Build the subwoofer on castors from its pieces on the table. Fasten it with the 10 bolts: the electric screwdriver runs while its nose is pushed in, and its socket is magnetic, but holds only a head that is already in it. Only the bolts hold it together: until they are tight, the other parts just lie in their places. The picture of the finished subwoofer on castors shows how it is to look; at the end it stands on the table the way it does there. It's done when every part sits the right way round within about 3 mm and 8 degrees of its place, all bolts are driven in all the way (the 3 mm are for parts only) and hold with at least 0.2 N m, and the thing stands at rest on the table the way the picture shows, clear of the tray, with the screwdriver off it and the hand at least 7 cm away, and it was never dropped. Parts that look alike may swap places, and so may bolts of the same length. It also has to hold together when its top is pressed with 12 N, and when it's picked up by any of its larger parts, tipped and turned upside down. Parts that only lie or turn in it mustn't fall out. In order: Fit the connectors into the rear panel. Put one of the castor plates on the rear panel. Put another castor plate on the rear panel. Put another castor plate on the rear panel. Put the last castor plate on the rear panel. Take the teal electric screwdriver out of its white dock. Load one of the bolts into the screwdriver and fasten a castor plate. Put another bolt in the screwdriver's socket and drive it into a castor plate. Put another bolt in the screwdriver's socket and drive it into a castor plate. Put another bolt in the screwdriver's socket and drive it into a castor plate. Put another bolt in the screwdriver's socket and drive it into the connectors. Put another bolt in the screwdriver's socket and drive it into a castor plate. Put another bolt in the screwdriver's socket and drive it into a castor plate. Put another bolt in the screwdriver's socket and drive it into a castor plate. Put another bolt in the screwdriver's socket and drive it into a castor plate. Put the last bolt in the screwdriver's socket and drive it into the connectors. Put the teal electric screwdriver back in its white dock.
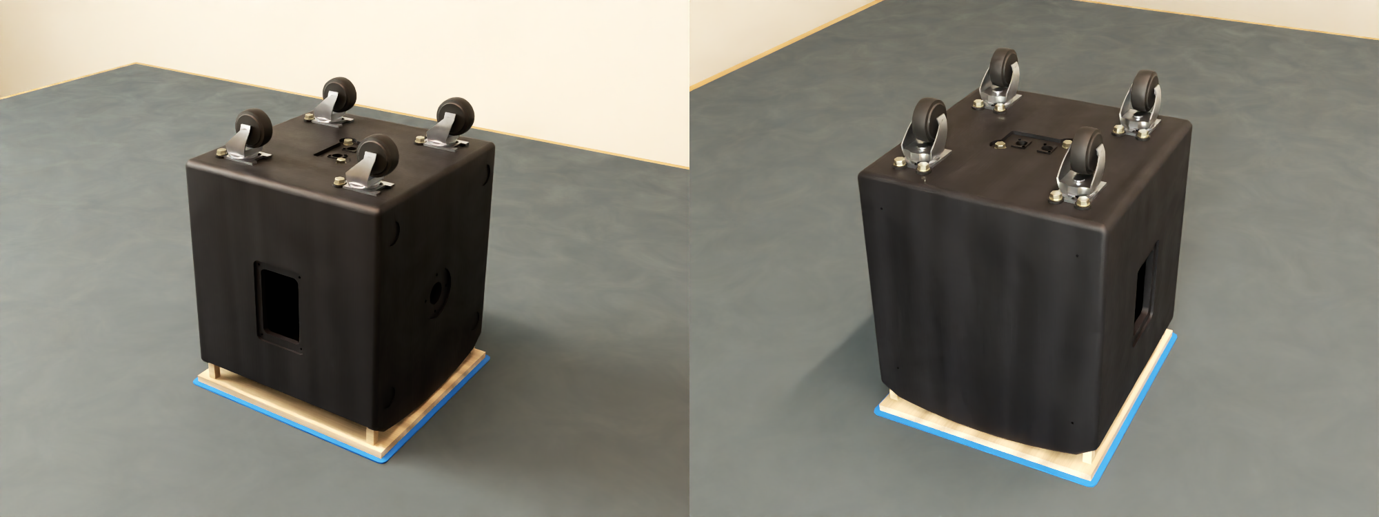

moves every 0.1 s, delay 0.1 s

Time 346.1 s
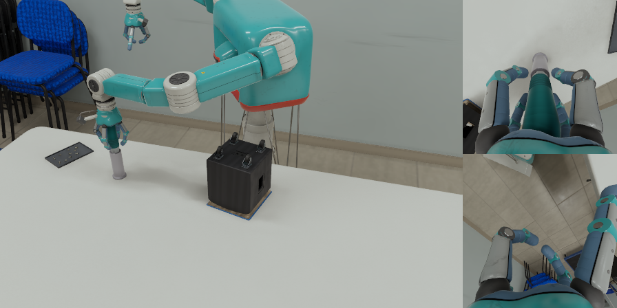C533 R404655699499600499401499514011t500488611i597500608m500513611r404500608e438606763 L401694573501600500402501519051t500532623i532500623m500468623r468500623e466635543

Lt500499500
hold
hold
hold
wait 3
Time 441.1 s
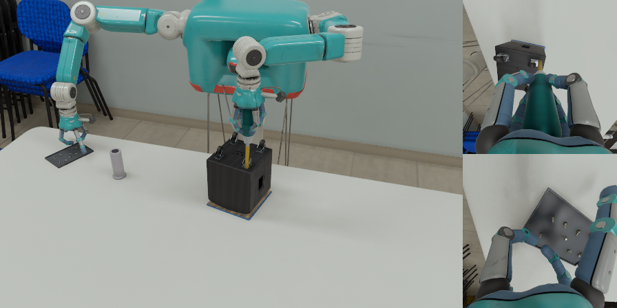C533 R350724618499600500420499440011t500488611i596500608m500512611r404500609e367619667 L511653522500600500546500411027t500520622i520500622m500480622r479500622e577604553

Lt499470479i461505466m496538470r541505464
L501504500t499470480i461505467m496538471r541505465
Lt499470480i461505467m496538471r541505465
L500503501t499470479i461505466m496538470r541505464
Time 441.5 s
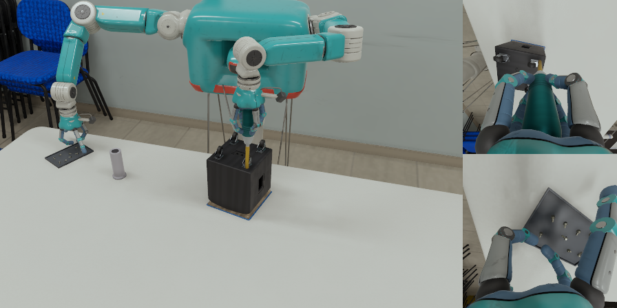C533 R350724618499600500420499440011t500488611i596500608m500512611r404500609e367619667 L511653522500600500546500411027t500520622i520500622m500480622r479500622e577604553

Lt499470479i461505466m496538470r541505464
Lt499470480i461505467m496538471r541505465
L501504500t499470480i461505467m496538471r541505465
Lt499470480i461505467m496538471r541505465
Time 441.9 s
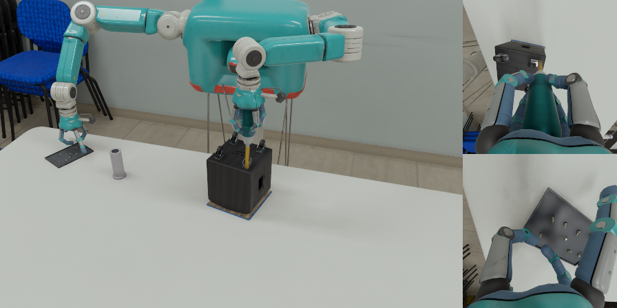C533 R350724618499600500420499440011t500488611i596500608m500512611r404500609e367619667 L511653522500600500546500411027t500520622i520500622m500480622r479500622e577604553

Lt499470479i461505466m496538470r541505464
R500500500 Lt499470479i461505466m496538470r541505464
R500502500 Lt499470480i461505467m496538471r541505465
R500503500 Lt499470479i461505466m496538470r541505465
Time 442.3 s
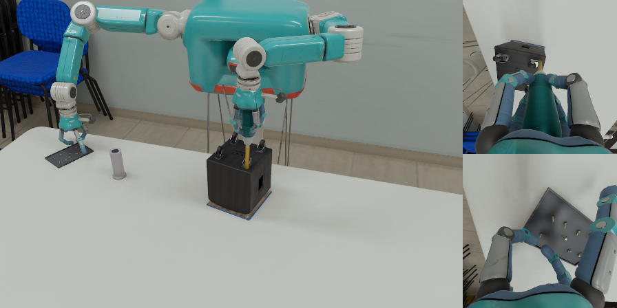C533 R350724618499600500420499440011t500488611i596500608m500512611r404500609e367619666 L511653522500600500546500411027t500520622i520500622m500480622r479500622e577604553

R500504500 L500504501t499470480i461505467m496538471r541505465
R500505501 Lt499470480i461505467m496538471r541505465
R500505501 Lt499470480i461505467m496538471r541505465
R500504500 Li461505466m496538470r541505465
